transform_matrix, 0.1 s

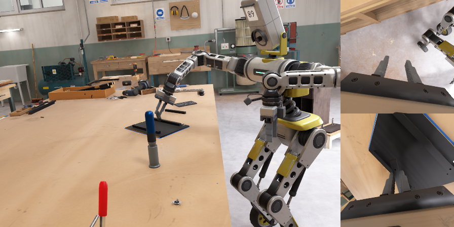R 534 -358 94, 49 -13 -87, -83 25 -50, 14. L 354 353 123, -1 0 -100, -85 -53 1, 45. Base. Camera 1077 1181 521, -36 -90 -26, -92 39 -8
right matrix: -0.278 -0.829 0.485 0.534 -0.960 0.248 -0.126 -0.358 -0.016 -0.501 -0.865 0.094; gripper: 0.014
left matrix: 0.527 -0.850 -0.008 0.354 -0.850 -0.528 0.000 0.353 -0.004 0.007 -1.000 0.123; gripper: 0.045
base: 0.000 0.000 0.000

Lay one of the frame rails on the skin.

right matrix: -0.545 -0.781 0.305 0.533 -0.838 0.514 -0.181 -0.412 -0.015 -0.354 -0.935 0.082; gripper: 0.001
left matrix: 0.528 -0.849 -0.009 0.354 -0.849 -0.528 0.000 0.353 -0.005 0.008 -1.000 0.123
